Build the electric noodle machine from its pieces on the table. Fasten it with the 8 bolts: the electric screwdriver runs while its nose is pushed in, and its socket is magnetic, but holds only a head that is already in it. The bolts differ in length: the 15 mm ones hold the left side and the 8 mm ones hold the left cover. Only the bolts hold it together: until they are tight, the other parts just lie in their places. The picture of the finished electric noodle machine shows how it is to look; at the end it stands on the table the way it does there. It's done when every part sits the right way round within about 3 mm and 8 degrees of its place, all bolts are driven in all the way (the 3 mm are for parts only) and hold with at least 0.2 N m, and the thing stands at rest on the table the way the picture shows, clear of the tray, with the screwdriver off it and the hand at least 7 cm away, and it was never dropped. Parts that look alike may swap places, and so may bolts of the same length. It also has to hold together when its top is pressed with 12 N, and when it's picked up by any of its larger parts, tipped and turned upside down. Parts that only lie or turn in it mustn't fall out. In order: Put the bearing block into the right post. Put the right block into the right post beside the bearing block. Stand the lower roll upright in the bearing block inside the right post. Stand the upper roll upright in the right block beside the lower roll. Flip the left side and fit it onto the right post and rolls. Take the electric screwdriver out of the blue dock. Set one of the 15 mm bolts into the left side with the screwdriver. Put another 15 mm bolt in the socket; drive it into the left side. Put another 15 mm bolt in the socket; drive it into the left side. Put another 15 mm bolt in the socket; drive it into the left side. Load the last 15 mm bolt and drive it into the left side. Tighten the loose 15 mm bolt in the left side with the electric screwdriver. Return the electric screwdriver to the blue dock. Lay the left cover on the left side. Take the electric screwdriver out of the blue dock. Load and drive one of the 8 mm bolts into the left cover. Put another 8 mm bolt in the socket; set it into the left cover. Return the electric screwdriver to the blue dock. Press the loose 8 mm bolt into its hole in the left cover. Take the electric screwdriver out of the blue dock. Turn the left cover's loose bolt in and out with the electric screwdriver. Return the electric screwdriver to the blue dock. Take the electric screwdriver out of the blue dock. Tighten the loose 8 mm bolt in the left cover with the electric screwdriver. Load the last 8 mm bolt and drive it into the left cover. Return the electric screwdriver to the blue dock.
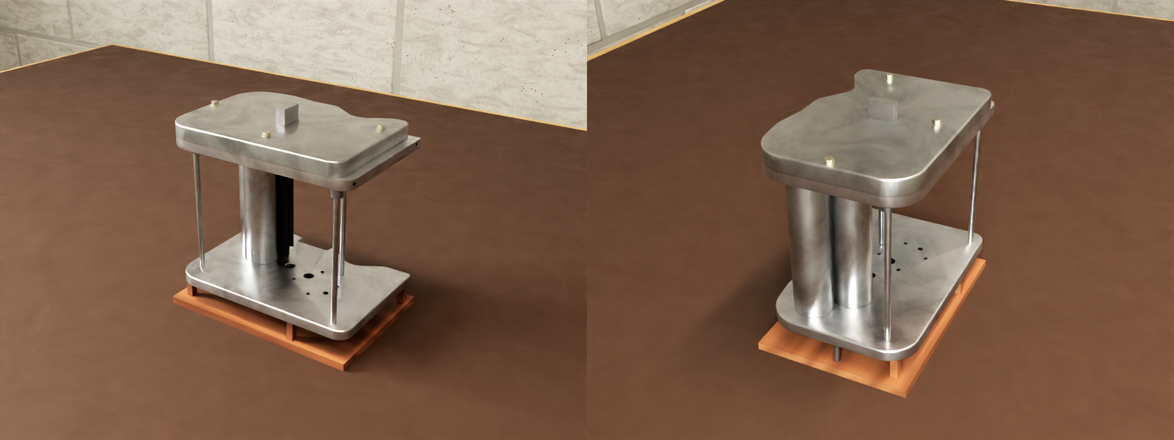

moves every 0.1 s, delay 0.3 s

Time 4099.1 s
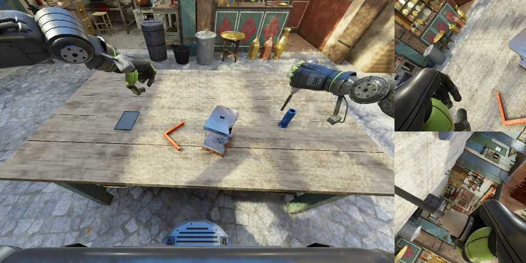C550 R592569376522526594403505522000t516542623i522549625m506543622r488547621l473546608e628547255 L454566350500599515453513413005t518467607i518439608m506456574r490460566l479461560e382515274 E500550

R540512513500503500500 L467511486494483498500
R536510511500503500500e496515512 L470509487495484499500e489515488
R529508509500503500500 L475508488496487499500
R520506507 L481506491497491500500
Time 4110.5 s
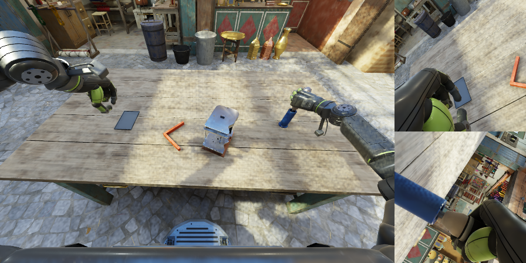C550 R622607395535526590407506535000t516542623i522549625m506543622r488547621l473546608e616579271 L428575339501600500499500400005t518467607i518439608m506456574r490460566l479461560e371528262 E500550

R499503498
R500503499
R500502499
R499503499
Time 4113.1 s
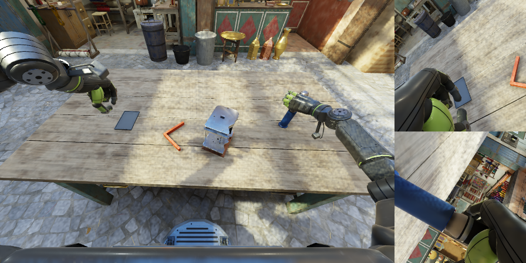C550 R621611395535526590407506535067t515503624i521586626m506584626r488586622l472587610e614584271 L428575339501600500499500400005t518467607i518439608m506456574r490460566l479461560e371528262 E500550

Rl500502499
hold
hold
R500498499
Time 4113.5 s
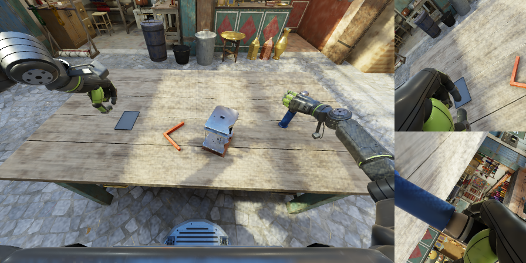C550 R622611395535526590407506535070t515504625i522589625m504589626r488590621l472590609e614584271 L428575339501600500499500400005t518467607i518439608m506456574r490460566l479461560e371528262 E500550

R500494499
R499489499
R498480499
R499473499
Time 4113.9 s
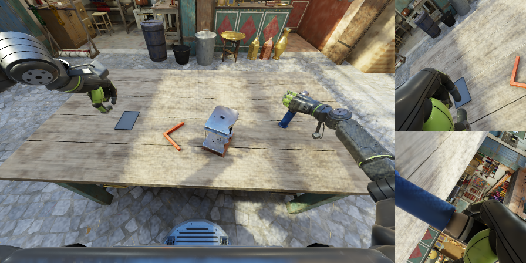C550 R622611395535526590407506535070t515504625i522589625m504589626r488590621l472591608e614584271 L428575339501600500499500400005t518467607i518439608m506456574r490460566l479461560e371528262 E500550

R500467499
R501465500
R500464501
R500464501e506480501
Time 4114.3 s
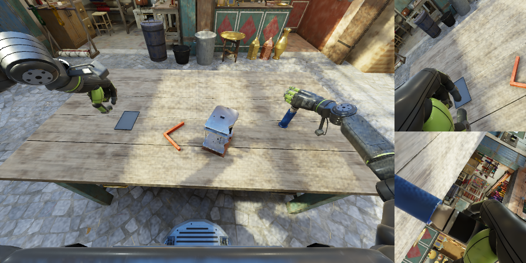C550 R621604395535526590407506535070t515504625i522589625m504589626r488590621l472591608e617580270 L428575339501600500499500400005t518467607i518439608m506456574r490460566l479461560e371528262 E500550

R500467500
R500473499
R500480499
R500486499
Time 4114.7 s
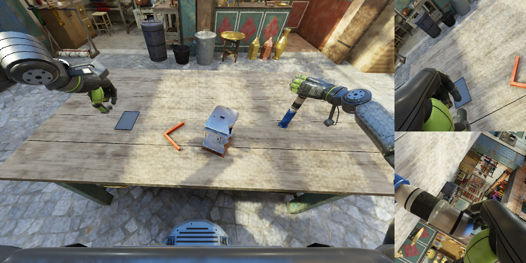C550 R622588396536526590407506535070t515504625i522589625m504589626r488590621l472591608e620570270 L428575339501600500499500400005t518467607i518439608m506456574r490460566l479461560e371528262 E500550

R500493499
hold
hold
hold
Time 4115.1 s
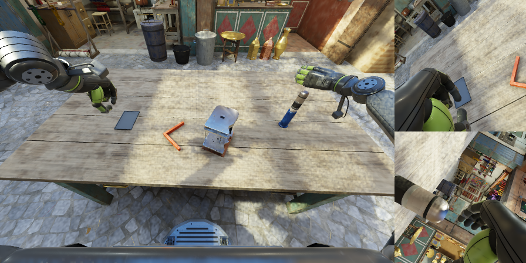C550 R622581396535526590407506535070t515504625i522589625m504589626r488590621l472591608e621568271 L428575339501600500499500400005t518467607i518439608m506456574r490460566l479461560e371528262 E500550

hold
hold
hold
hold
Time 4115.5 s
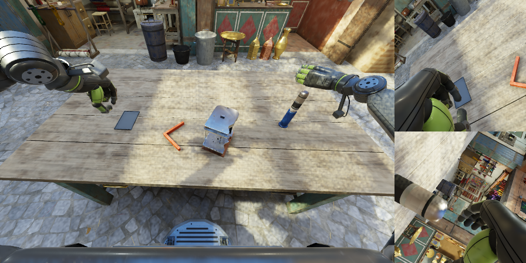C550 R622580396535526590407506535070t515504625i522589625m504589626r488590621l472591608e621568271 L428575339501600500499500400005t518467607i518439608m506456574r490460566l479461560e371528262 E500550

hold
hold
hold
hold
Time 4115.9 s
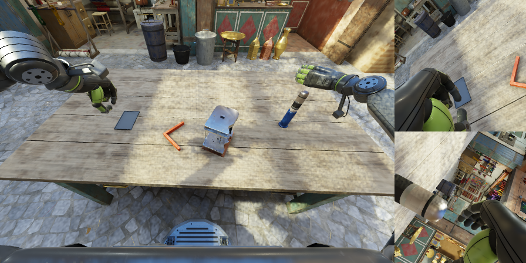C550 R622581396535526590407506535070t515504625i522589625m504589626r488590621l472591608e621568271 L428575339501600500499500400005t518467607i518439608m506456574r490460566l479461560e371528262 E500550

done
